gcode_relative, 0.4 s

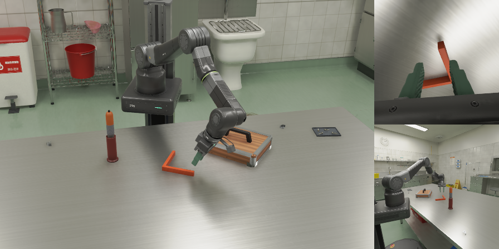R 612 301 74, -14 -40 -91, 93 -37 1, 36. Base. Camera 2076 449 1005, -88 -11 -47, -14 99 1

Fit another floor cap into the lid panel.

G91 G1 X27.9 Y-83.8 Z-3.1 A1.0 B-0.3 C-10.5 S40.4
